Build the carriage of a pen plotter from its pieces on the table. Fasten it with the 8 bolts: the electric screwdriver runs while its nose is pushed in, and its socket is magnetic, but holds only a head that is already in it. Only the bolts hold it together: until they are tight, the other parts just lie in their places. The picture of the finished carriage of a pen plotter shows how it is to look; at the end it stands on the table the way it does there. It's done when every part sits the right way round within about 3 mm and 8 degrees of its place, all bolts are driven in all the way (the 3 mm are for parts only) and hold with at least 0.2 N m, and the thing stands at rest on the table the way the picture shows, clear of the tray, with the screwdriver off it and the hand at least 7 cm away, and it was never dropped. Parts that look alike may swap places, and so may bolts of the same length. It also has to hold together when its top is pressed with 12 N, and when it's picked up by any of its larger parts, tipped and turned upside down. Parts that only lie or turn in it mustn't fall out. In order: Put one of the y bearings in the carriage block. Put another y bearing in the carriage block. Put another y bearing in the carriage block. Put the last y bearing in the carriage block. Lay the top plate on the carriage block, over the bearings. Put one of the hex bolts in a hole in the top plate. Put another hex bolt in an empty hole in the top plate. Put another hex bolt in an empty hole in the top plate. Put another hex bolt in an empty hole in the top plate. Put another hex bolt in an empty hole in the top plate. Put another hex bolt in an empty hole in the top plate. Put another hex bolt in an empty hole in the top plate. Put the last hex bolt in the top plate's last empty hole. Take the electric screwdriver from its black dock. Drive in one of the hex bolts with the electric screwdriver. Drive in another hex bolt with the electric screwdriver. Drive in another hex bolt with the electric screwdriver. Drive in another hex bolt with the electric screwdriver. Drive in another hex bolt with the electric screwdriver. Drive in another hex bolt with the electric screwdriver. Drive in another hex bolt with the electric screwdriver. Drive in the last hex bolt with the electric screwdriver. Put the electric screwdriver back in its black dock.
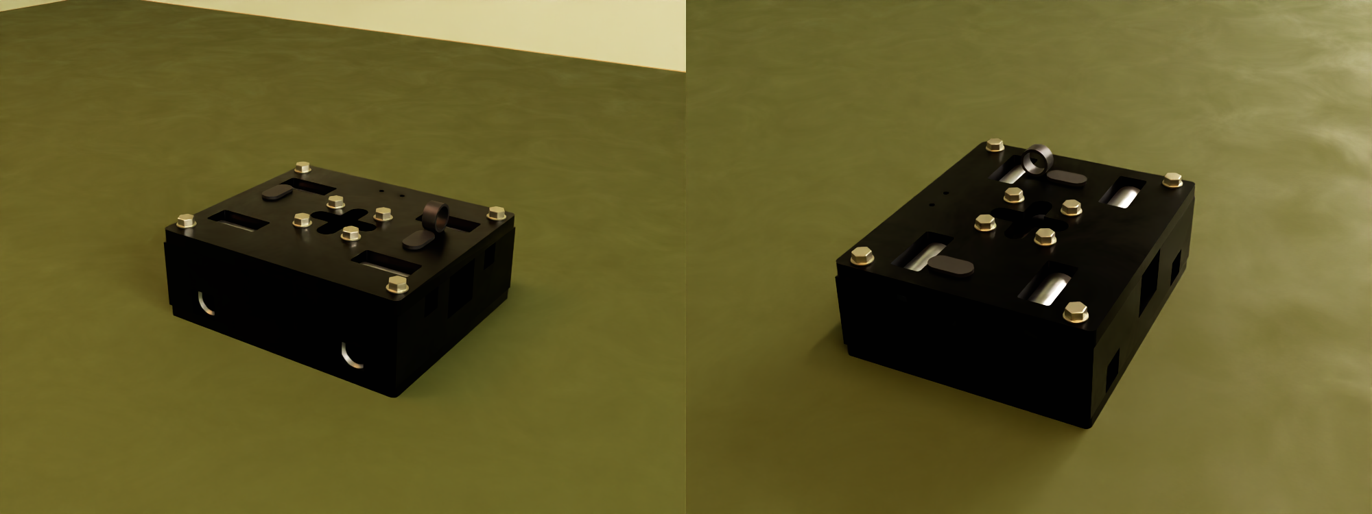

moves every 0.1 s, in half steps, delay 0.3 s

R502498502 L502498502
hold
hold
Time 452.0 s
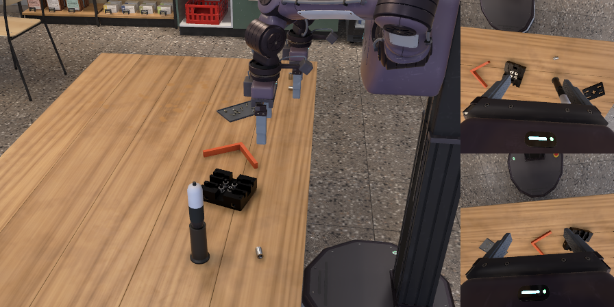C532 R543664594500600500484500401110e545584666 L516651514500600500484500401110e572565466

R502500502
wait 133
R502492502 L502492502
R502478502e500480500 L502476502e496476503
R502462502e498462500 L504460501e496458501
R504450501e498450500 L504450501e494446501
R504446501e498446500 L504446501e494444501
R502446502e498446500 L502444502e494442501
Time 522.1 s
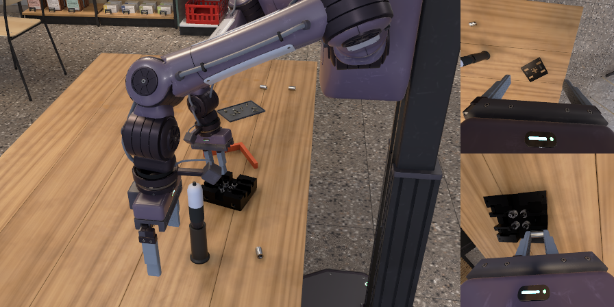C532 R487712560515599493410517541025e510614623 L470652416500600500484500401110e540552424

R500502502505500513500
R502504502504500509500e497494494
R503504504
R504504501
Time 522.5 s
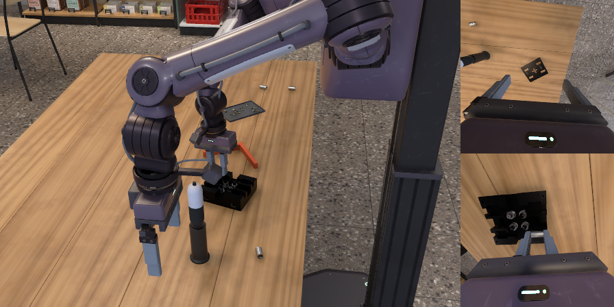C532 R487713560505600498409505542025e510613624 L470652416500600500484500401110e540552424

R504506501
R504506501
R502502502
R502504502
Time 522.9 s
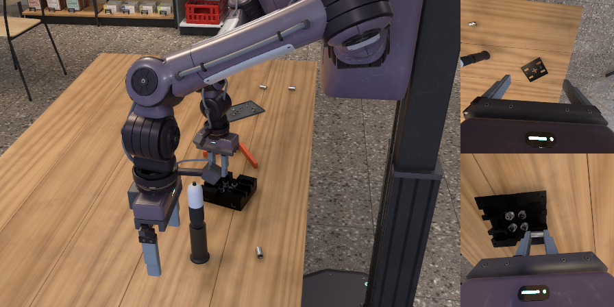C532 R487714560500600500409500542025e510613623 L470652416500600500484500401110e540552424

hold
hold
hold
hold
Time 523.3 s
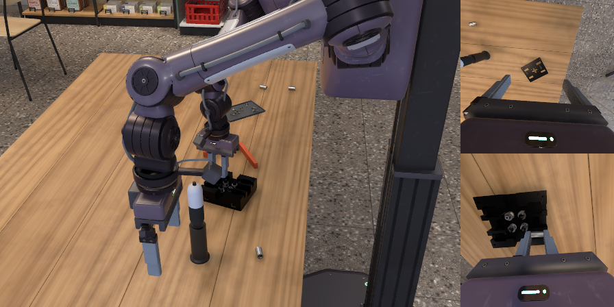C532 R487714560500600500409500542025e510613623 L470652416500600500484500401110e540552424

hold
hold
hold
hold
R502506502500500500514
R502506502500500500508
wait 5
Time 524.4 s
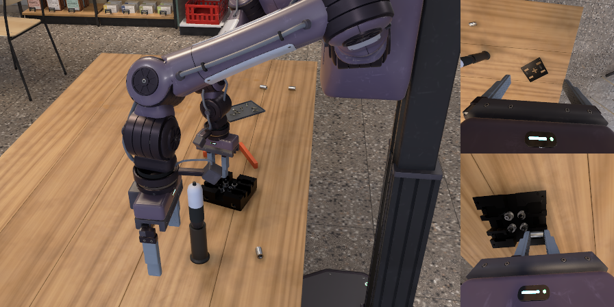C532 R487714561500600500409500542033e510613623 L470652416500600500484500401110e540552424

hold
hold
hold
hold
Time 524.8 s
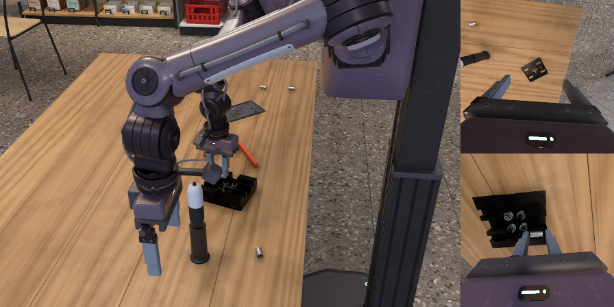C532 R487714560500600500409500542033e510613623 L470652416500600500484500401110e540552424

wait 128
R504504501
R504500501
R505490503500502500505
R507474505500508500500
R508460513500516500503
R515456526498528500500
R520456541498540500500
R525464558498548500500e523470561
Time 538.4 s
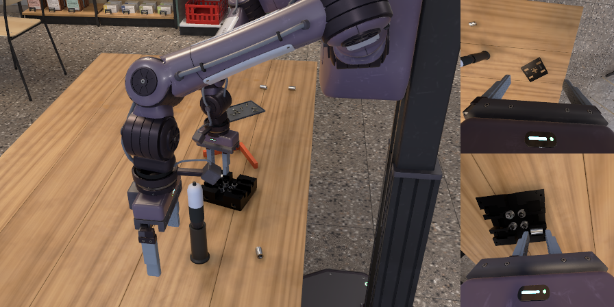C532 R487710561500600500411500546038e510612624 L470652416500600500484500401110e540552424

R530472572496550501500
R533480577496548499500
R535486579496546499500
R535490581496544499500
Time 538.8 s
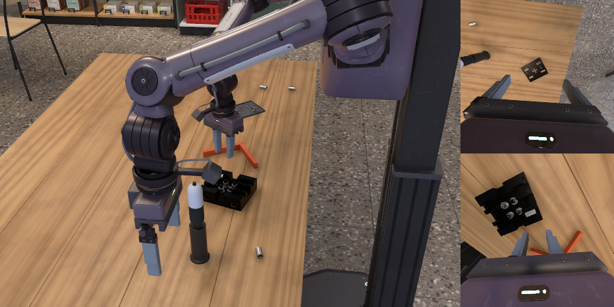C532 R492702571500600498430501572036e514607635 L470651417500600500484500401110e540552424

R535492581498544498504e565484565
R535492581498542498500
R536492583497542496500
R536494583497542496500
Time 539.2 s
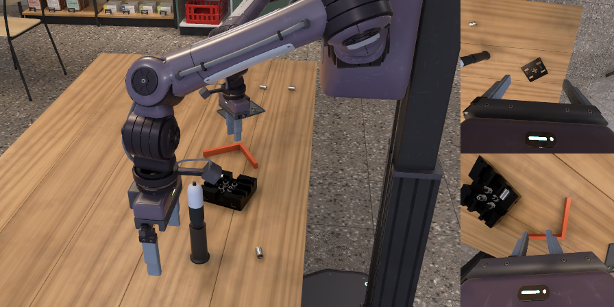C532 R499699589499600495460504591036e528605653 L470652417500600500484500401110e540552424

R537498581498542498500
R538498583498540498500
R538496584498540498500
R536498585497540496500
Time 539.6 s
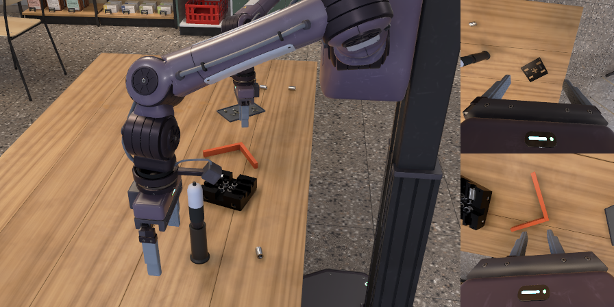C532 R506697607499600494491506599040e545601665 L470652417500600500484500401110e540552424

R536498585499540496500
R534498583500540498500
R536500585500540498500
R536502585499540496500
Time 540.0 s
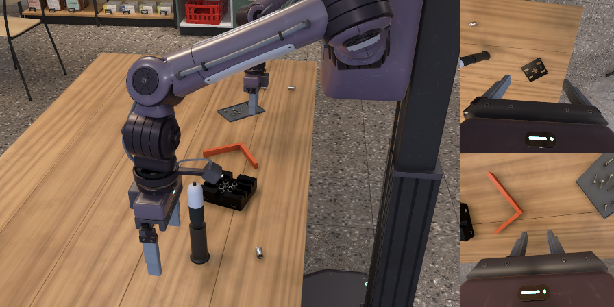C532 R514697625499600492523508597040e566597672 L470651417500600500484500401110e540553424

R536502585499540496500
R536504583500540498500
R536506583502540498500
R538506584501540496500
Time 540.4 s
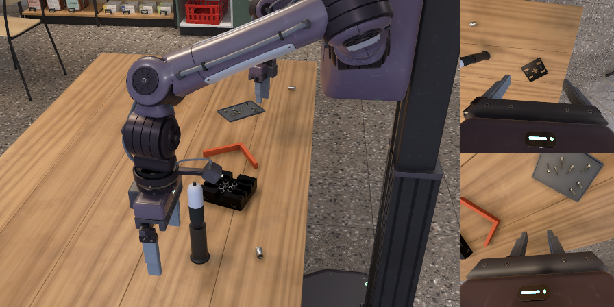C532 R521697644499600492552508585040e582592673 L470651417500600500484500401110e540553424

R536504585502540498504
R538504584502542498500
R540506584501542496500
R538508583502540498500
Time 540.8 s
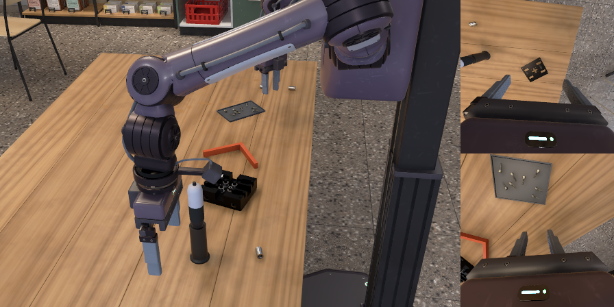C532 R529698663499600493576506565040e591589671 L470651417500600500484500401110e540553424

R537508581504540497504e512504498
R537510581504542497497
R535512581504542497500
R537514579504542497500
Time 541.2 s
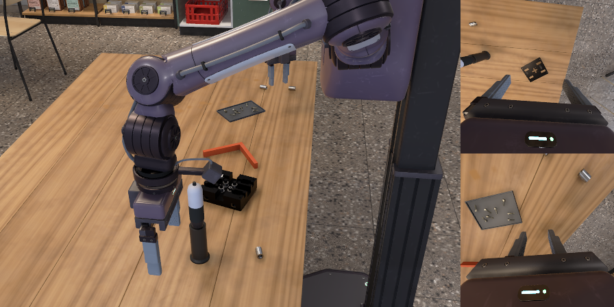C532 R537700682499600494592503538044e596587670 L470651417500600500484500401110e540553424

R535518577504542499500
R536520573504542499500
R531522568504540499500
R525528558504534499500
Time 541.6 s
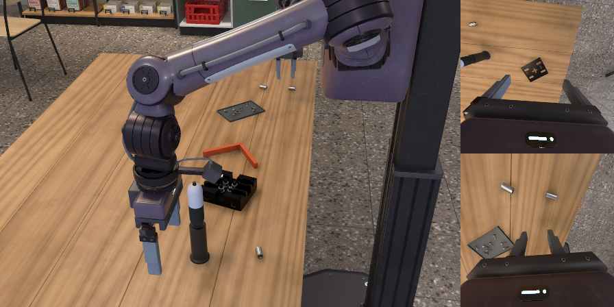C532 R545703700499600497600501506042e596588670 L470651417500600500484500401110e540553424

R519528545504524499500
R513522528504514499500
R508514513502506500500
hold
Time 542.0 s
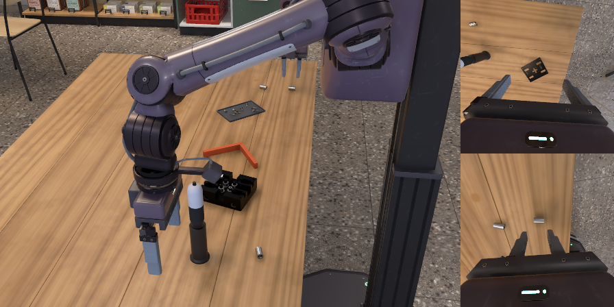C532 R551709714499600499598500478042e591590672 L470651417500600500484500401110e540553424

hold
hold
R500498500
hold
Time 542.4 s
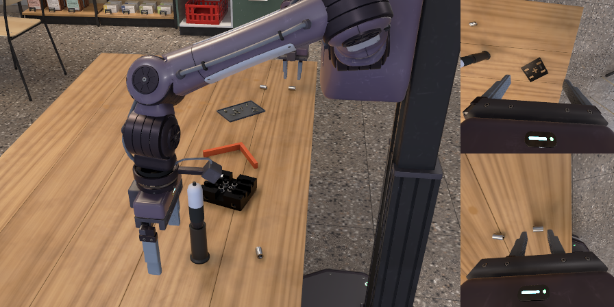C532 R552712717500600500597500474042e588592672 L470651417500600500484500401110e540553424

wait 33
R502498498500500500503
R502506498500502500500
R503518495500504500495
R503532493
R503538495500504500491
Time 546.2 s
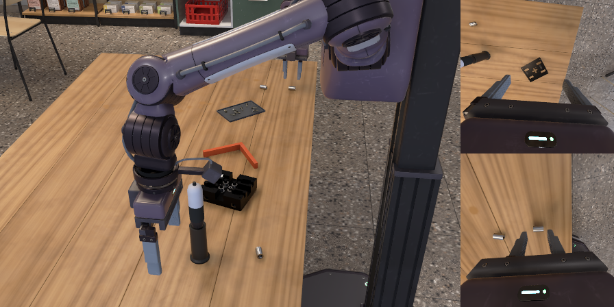C532 R552712717500600500597500474042e588592672 L470651417500600500484500401110e540553424

R504530497
R502518498
hold
R502500498
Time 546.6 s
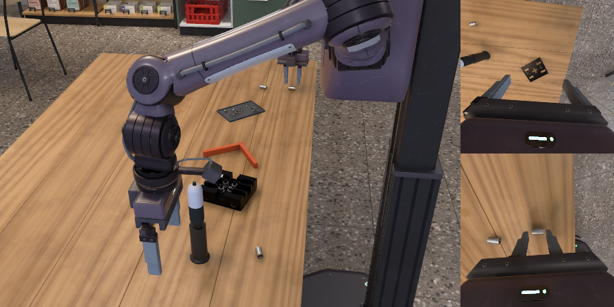C532 R552718716500600500596500471036e584595672 L470651417500600500484500401110e540553424

R504498499500500500465
hold
hold
hold
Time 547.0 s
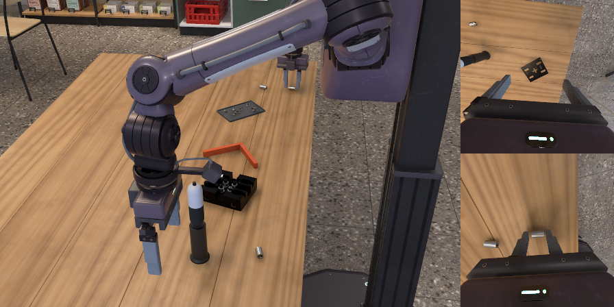C532 R552721716500600500596500471036e582596672 L470651417500600500484500401110e540553424

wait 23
R500494498
R499486496
R495472487
R491460471502502500500
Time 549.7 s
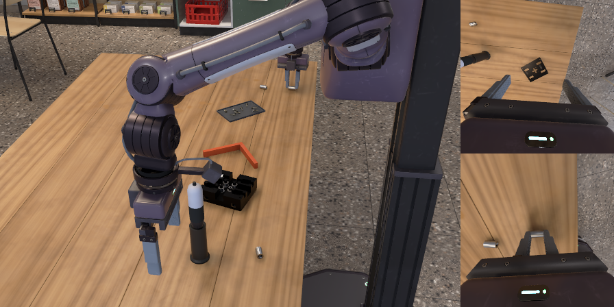C532 R552721716500600500596500471026e582596672 L470651417500600500484500401110e540553424

R478454447
R470456426500502498500
R465462413499502496500
R462470407499502496500
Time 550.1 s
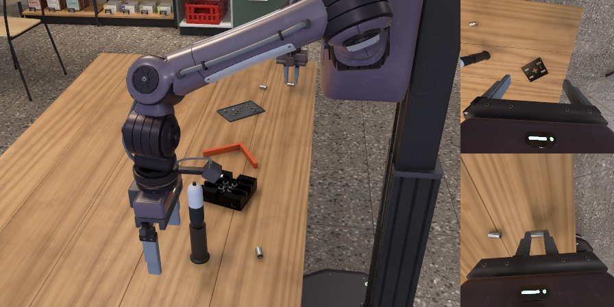C532 R550714712500600501595500470026e587592672 L470651417500600500484500401110e540553424

R464476405499502496500
R468480402499504496500
R469484400
R467486400500502498500
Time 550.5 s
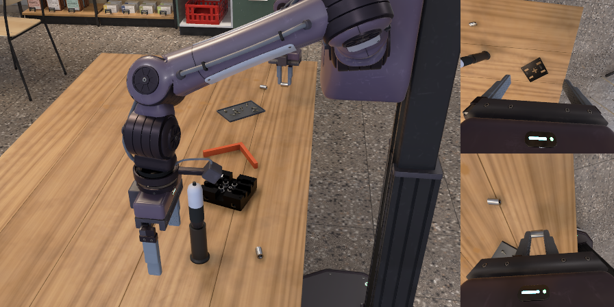C532 R543707695502600501595499469026e593589671 L470651417500600500484500401110e540553424

R467486400500502498500
R467488400500502498500
R470490402
R470490404500502500500
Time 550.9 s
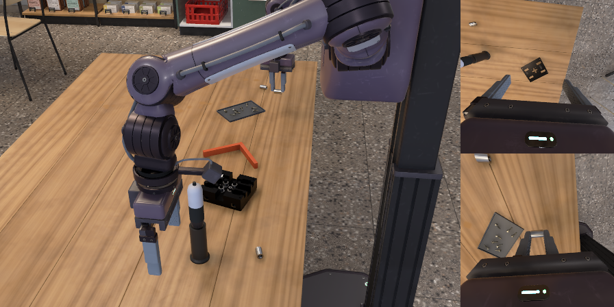C532 R534703670504600501594497467026e592589671 L470651417500600500484500401110e540553424

R470490404
R470492404500502500500e431524503
R468494404500502502500
R466494407
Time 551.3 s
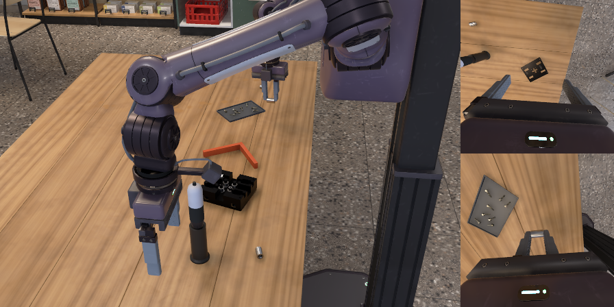C532 R527701649505600501594496465026e584593672 L470652417500600500484500401110e540553424

R472496404500502502500
R473496401501502504500
R477496398501502506500
R479496400501502506500e401528461
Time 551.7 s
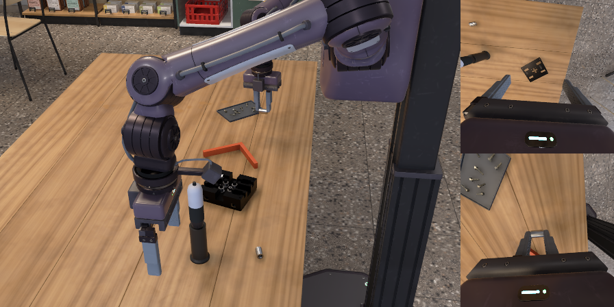C532 R519699627504600502593497464026e568598672 L470652417500600500484500401110e540553424

R481498398501502506500e391514449
R481498396501502506500e382498434
R483500395501502506500e381484420
R483504399501502508500e387478407
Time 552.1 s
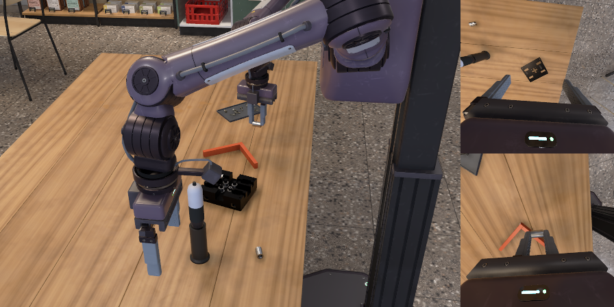C532 R514699605500600503593501463026e548605666 L470652417500600500484500401110e540553424

R483506399502502510500e404490398
R485510399501502508500e416496389
R486514401500504510500e432502388
R487518407502504510500
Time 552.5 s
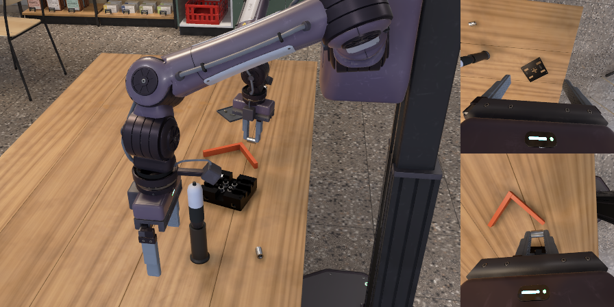C532 R509700582494600505592507461026e522603649 L470652416500600500484500401110e540553424

R487520421501502508500
R488526435499502508500
R492524459499500506500
R498518478501500504500
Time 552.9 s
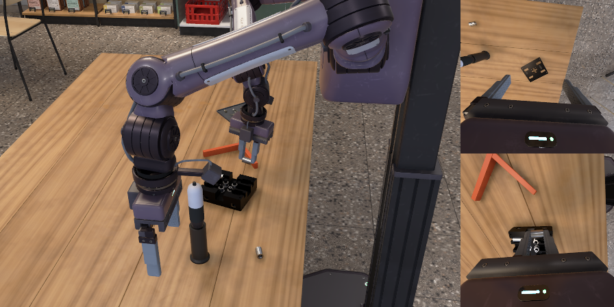C532 R506703560488599507590514459026e507604624 L470652416500600500484500401110e540553424

R501508492
hold
hold
hold
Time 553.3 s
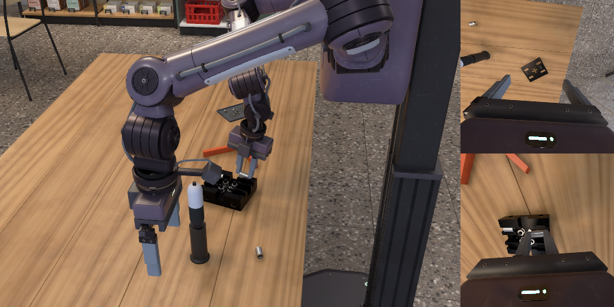C532 R504708551484599507589517459026e505609613 L470652416500600500484500401110e540553424

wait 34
R502502502
R503506504
R503508506
R501508506
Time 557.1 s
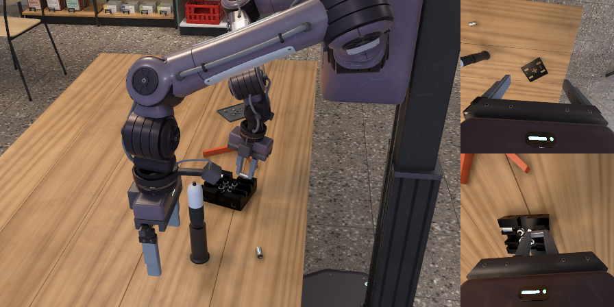C532 R504708551484598507589517459026e505609613 L470652416500600500484500401110e540553424

R503508504
R502510502
R502508500
R504504499
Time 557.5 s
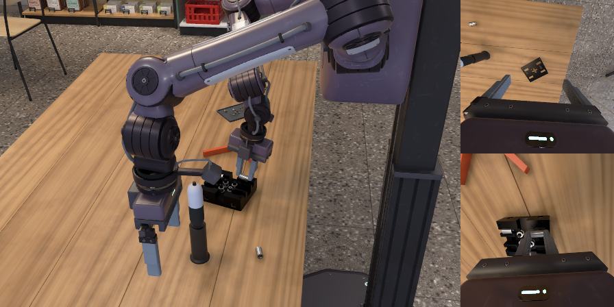C532 R504710552484598507589517459026e505610613 L470652416500600500484500401110e540553424

R506502501
R508500501
R508498501
R506498501498500498500
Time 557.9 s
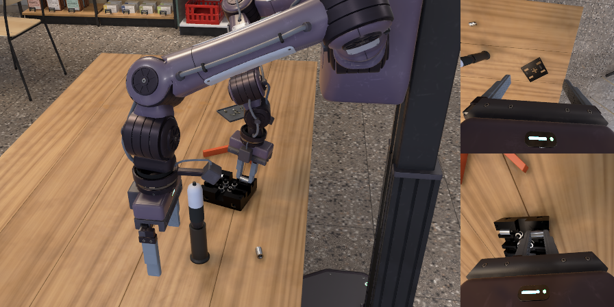C532 R504712552484598507589517458026e506611613 L470652416500600500484500401110e540553424

R504500499497500494500
R504502501496500489500
R504502501493500485500e505494515
R504502501491500485500
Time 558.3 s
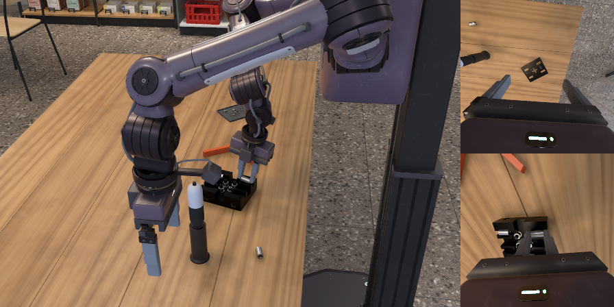C532 R505712552485599506589516458026e506612613 L470652416500600500484500401110e540553424

R502502500494500487500
R502502502496500491500
R502504502497500492500
R501504504
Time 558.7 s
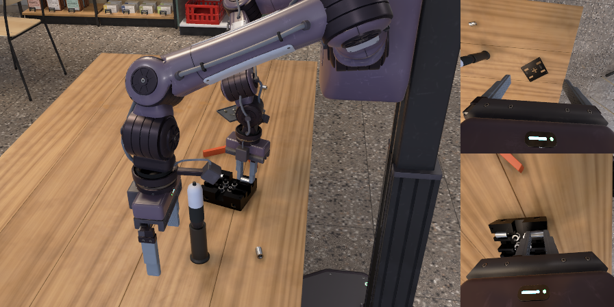C532 R505713552495600502590505458026e507611617 L470652417500600500484500401110e540552424

R501504504
R500504502
R502504502
R502504502
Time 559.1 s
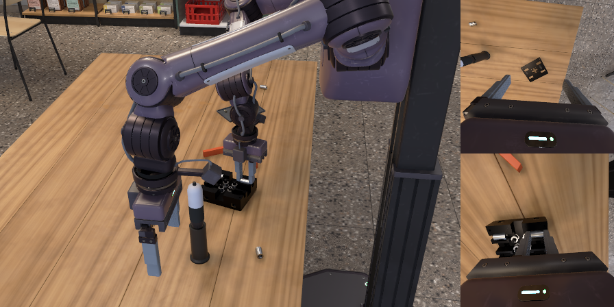C532 R505714552500600500591500458026e507611618 L470652416500600500484500401110e540553424

R500504502
hold
hold
hold
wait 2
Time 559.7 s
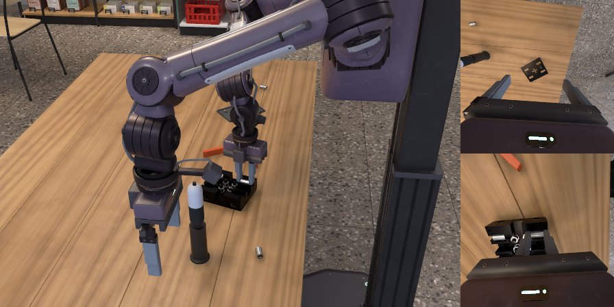C532 R505714552500600500591500458026e507612618 L470652416500600500484500401110e540553424

hold
hold
hold
R500504502500500500515
R500504502500500500507
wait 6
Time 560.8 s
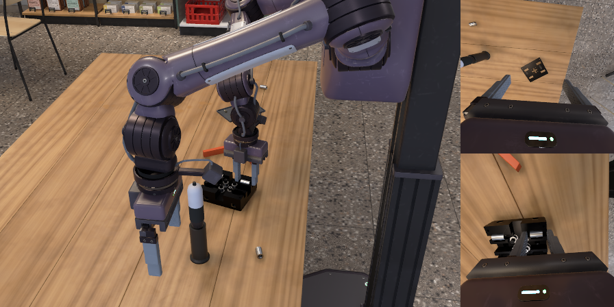C532 R505714551500600500591500458040e507612618 L470652416500600500484500401110e540553424

hold
hold
hold
hold
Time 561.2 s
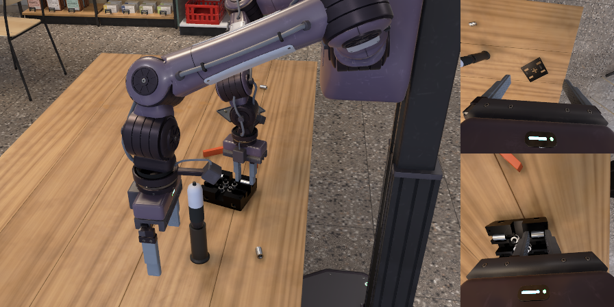C532 R504714552500600500591500458032e507612618 L470652417500600500484500401110e540553424

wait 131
R502504502500500500504
R500500502
R501496504500500500503
R503480506
R506464509
R509454527497502496500
R513450548495502493500
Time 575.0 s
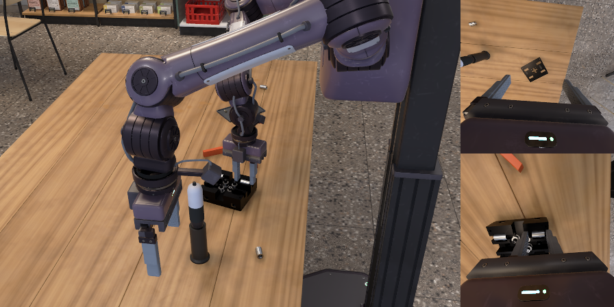C532 R504713552500600500591500458036e507612618 L470652416500600500484500401110e540553424

R515456570494502491500
R518468586494502489500e541466590
R522478596492502489504
R524484597492500489500
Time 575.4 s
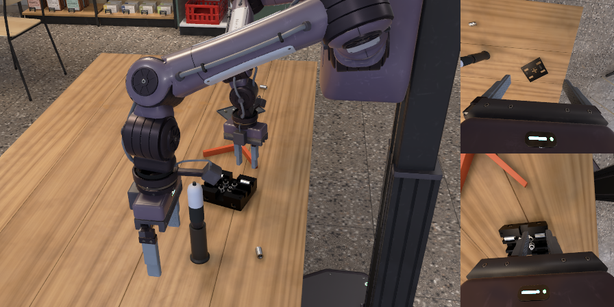C532 R506703560503600497590496457035e509606627 L470652416500600500484500401110e540553424

R524488597494500491500
R520490594494502491503
R518492596496502491500
R516492599497502492500e571476552
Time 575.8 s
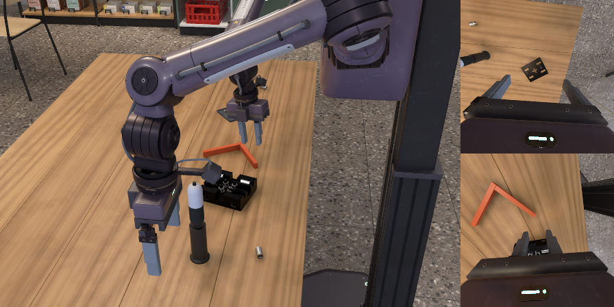C532 R510699581511599492589487457035e522600648 L470652417500600500484500401110e540552424

R517494601497502494500
R515498601497500496500
R515500601499500496500
R515500601499502496505
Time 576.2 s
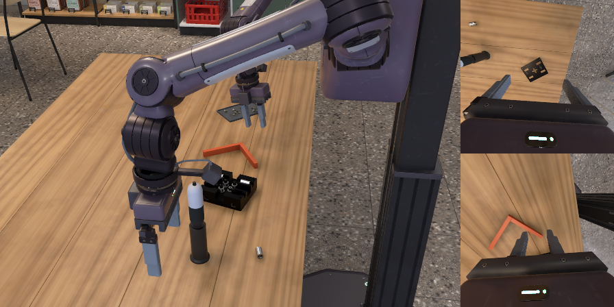C532 R514697602516598488587480456038e539595662 L470652416500600500484500401110e540553424

R517500601
R517502601e553490512
R515504601
R511504604502502502505
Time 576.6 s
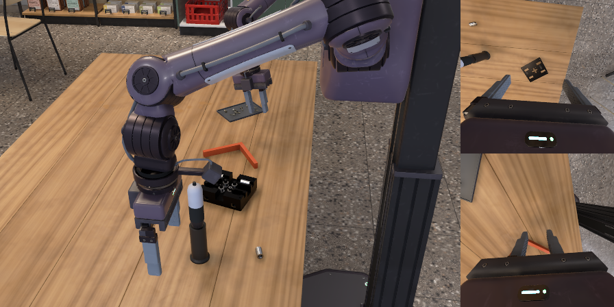C532 R517697624519597486587477456038e555593670 L470652417500600500484500401110e540553424

R511504602503502504500
R510504600503500504500
R510506600505500503500
R508504600505500505500
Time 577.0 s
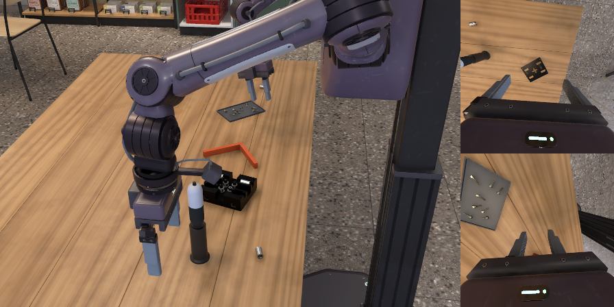C532 R520698647518597487586478455043e567592672 L470652417500600500484500401110e540552424

R508504600505500507503
R508506598505502507500
R508510598505502507500
R510514598508500509500
